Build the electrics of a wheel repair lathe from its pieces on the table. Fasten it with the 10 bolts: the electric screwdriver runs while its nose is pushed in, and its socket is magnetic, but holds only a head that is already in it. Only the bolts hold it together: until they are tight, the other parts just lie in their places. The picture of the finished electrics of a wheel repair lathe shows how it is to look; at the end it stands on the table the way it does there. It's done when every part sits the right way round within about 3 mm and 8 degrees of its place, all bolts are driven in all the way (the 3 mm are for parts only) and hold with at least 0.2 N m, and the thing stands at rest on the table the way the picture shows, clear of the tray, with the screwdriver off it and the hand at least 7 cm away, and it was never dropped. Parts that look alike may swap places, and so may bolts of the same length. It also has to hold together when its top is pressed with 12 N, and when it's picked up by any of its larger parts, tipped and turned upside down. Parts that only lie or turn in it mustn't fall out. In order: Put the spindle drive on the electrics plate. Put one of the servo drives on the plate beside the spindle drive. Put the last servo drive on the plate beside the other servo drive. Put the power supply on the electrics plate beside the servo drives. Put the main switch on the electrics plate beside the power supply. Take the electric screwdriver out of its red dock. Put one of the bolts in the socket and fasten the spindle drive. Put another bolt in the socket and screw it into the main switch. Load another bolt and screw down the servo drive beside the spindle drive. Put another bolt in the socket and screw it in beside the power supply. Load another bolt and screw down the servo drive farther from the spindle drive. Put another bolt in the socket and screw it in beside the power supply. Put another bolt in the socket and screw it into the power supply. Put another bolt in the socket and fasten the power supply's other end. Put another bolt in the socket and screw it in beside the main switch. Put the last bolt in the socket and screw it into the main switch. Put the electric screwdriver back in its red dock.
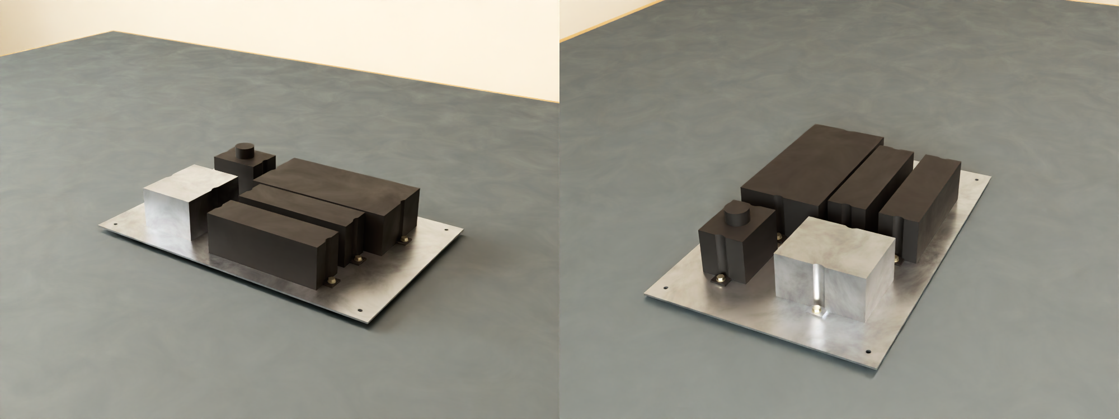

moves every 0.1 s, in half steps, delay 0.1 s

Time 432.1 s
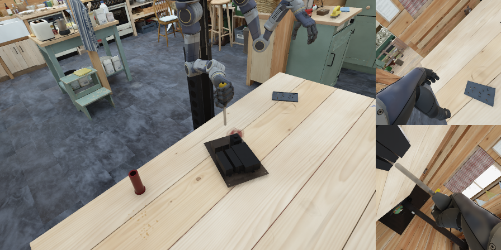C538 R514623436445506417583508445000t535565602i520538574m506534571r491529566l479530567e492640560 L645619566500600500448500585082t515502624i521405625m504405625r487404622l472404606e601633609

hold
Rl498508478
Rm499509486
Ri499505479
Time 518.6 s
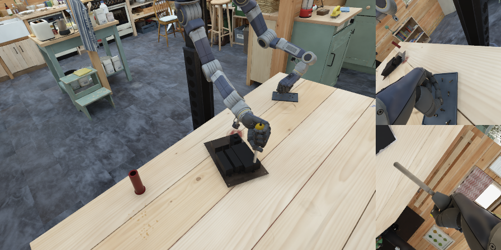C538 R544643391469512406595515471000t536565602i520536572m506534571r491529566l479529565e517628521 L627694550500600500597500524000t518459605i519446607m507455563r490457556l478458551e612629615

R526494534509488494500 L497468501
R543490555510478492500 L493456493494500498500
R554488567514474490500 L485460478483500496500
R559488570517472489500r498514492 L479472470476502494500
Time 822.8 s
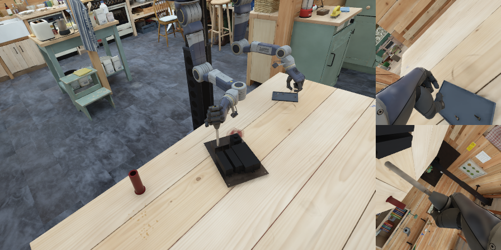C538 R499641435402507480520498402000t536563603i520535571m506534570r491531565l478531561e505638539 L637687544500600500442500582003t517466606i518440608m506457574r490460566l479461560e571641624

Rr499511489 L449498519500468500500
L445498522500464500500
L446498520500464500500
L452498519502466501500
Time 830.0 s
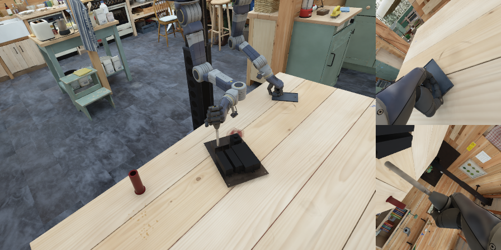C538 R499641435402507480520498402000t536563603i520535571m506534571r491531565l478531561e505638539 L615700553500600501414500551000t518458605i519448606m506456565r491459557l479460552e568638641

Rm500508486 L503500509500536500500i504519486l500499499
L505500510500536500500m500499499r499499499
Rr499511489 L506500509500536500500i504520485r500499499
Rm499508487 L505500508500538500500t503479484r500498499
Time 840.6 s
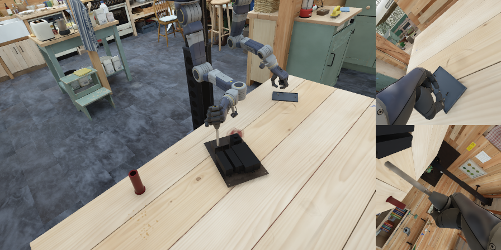C538 R499641435402507480520498402000t536563603i520535571m505534570r491531565l478531561e505638539 L620687555500600501416500555003t517466607i518440608m507457574r490460566l479461560e568638643

L503500499500468500500
L500498500500472500500
L499498502500478500500
L499500502500486500500
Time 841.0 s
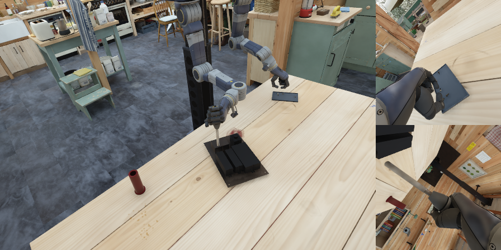C538 R499641435402507480520498402000t536563603i520535571m505534570r491531565l478531561e505638539 L620687555500600501407500536003t517466607i518440608m507457574r490460566l479461560e569639639

L499500502500490500500
Rr499511489 L499500502500494500500
L499500502500496500500
hold
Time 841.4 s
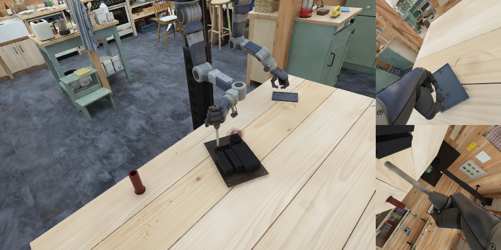C538 R499641435402507480520498402000t536563603i520535571m505534570r491531565l478531561e505638539 L620687554500600501405500531003t517466607i518440608m507457574r490460566l479461560e570639638

Rl501510490 L499498502500498500500
hold
hold
hold
hold
hold
Rr498511489
hold
hold
hold
hold
hold
Rr499511489
hold
hold
hold
hold
hold
hold
Rr500511489
hold
hold
hold
hold
hold
hold
hold
Rr499511489
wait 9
Rr498511489
hold
hold
hold
hold
hold
hold
Rr499511489
hold
hold
hold
hold
Rr500511489
L499502504
L499512504
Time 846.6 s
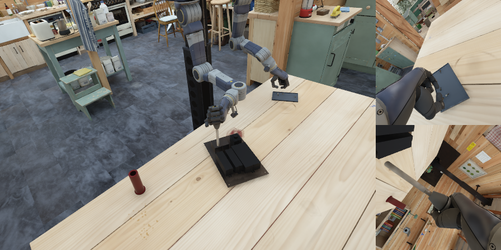C538 R499641435402507480520498402000t536563603i520535571m505534570r491531565l478531561e505638539 L620687554500600501405500530003t517466607i518440608m507457574r490460566l479461560e570639638

L499524502
L499534502
L498538503
L498540503
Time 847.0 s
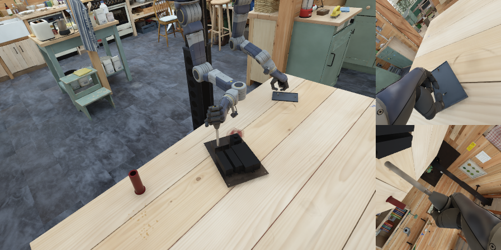C538 R499641435402507480520498402000t536563603i520535571m505534570r491531565l478531561e505638539 L620692554500600501405500530003t517466607i518440608m507457574r490460566l479461560e570639638

L496538502
Rr499511489 L497526501
Rm501508486 L499516502
Rl502510490 L500508500
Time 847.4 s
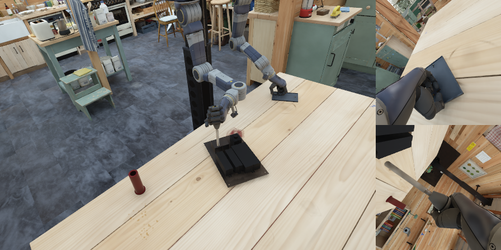C538 R499641435402507480520498402000t536563603i520535571m505534570r491531565l478531561e505638539 L620700554500600501405500530003t517466606i518440607m507457574r490460566l479461560e570639638

L499508502
L501510503
Rm500508487 Li500499502
Lt501500501
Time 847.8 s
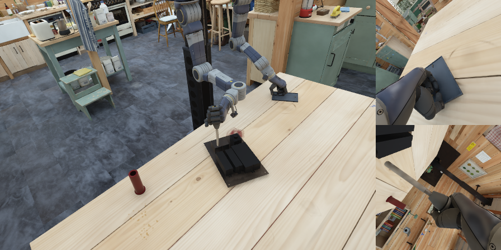C538 R499641435402507480520498402000t536563603i520535571m506534570r491531565l478531561e505638539 L620700554501600500405501530002t517466606i518441607m507457574r490460566l479461560e570639637

L498508503i499498502
hold
Rm499508487r498511489 Li499497503
Rl501510490
hold
Lt500496501i500503502
L499506504i500504501
Rt498503498 Lt500496500
Rt498504498 L497506505i500505500
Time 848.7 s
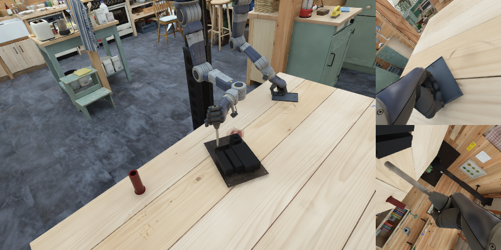C538 R499641435402507480520498402000t536563603i520535571m505534570r491531565l478531561e505638539 L620700554501600500405501530000t517462607i519444608m507457574r490460566l479461560e570639637

Rr499511489 L497504505
Rt499503499 Lt500497500i500504500
Rt499502499 Lt500497500
Lt500500499i500501500
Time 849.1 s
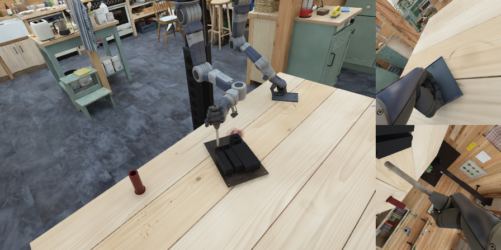C538 R499641435402507480520498402000t536563603i520535571m505534570r491531565l478531561e505638539 L620700554501600500405501530000t517460607i519447607m507457574r490460566l479461560e570639637

Lt501498498i501502499m500500498r500500498l500500498
Rm500509487r500511489 Li501503498m500500497r500500497
Lm500500497r500500497l501500497
Lt500498499i500503499m500500497r500500497
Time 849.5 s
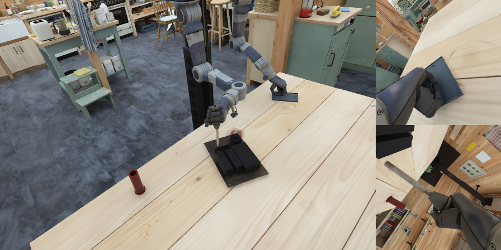C538 R499641435402507480520498402000t536563603i520535571m505534570r491531565l478531561e505638539 L620700554501600500405500530000t518460606i520447607m507456572r490460564l479461558e570639637

Lm500500497r500500497l500500497
Lm500500497r500500497
Lm500500497l500500498
Lt500494497i501506497r500499499l500499499
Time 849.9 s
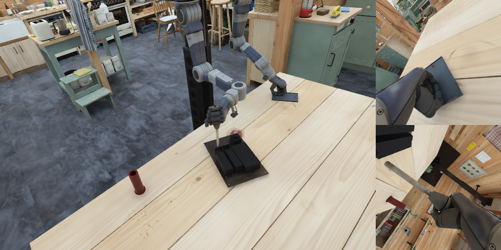C538 R499641435402507480520498402000t536563603i520535571m505534570r491531565l478531561e505638539 L620700554501600500405500530000t518460606i519447607m507456568r490460560l479461555e570639637

Lt501489494i502511494r500499499l500499499
L497506505t502483489i503516489m500499498r500499498l500499499
Rr499511489 Ll500499498
Lm500499498r500499498
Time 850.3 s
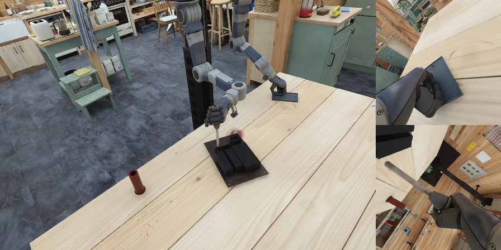C538 R499641435402507480520498402000t536563603i520535571m505534570r491531565l478531561e505638539 L620700554501600500404501530000t518460606i520447607m507456566r490459559l479460553e570639637

L498506503m500500498l500499498
Lm500500498r499499498
hold
Li503516488r500499499
hold
